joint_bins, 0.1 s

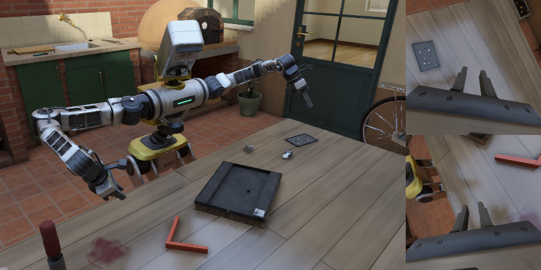R joints 66 101 -70 102 -52 92 110, 279 -414 128, -12 57 -81, 92 -25 -31, 23. L joints 145 81 -121 114 -104 92 78, 432 440 270, 49 28 -82, 72 -67 20, 29. Torso joints 306. Base. Camera 1088 -810 748, -66 62 -43, 68 73 1

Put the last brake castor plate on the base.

133 130 121 120 118 132 125 53 127 129 128 129 127 128 128 67 130 128 128 128
